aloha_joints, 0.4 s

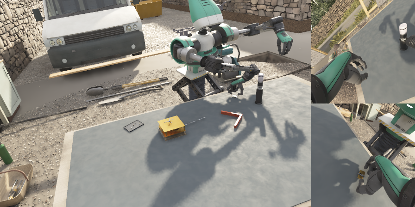R joints 93 1 -109 79 112 -100 -117, 358 5 771, 9 -23 -97, -95 -33 -1, 22, tips 17 21 106, 17 72 108, 6 44 74, -10 40 66, -21 39 60. L joints 80 80 -50 115 86 -74 15, 499 300 1025, 0 -1 -100, -94 34 0, 12, tips 15 -34 124, 24 -60 125, 6 -60 125, -10 -40 66, -21 -39 60. Torso joints 202. Base. Camera 1276 -1200 1563, -76 45 -47, 56 81 -14
[1.394, 1.391, -0.877, 2.012, 1.500, -1.284, 0.263, 0.12, 0.015, -0.034, 0.124, 0.024, -0.060, 0.125, 0.006, -0.060, 0.125, -0.010, -0.040, 0.066, -0.021, -0.039, 0.060, 1.620, 0.026, -1.894, 1.380, 1.947, -1.745, -2.043, 0.23, 0.017, 0.021, 0.106, 0.017, 0.072, 0.108, 0.006, 0.044, 0.074, -0.010, 0.040, 0.066, -0.021, 0.039, 0.060, 0.202, 0.000, 0.000, 0.000]

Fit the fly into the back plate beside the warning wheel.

[1.394, 1.391, -0.877, 2.012, 1.500, -1.284, 0.263, 0.13, 0.015, -0.034, 0.124, 0.024, -0.061, 0.126, 0.006, -0.060, 0.125, -0.010, -0.040, 0.066, -0.021, -0.039, 0.060, 1.594, 0.016, -1.905, 1.354, 1.930, -1.734, -2.057, 0.23, 0.017, 0.022, 0.106, 0.016, 0.072, 0.108, 0.006, 0.044, 0.074, -0.010, 0.040, 0.066, -0.021, 0.039, 0.060, 0.202, 0.000, 0.000, 0.000]
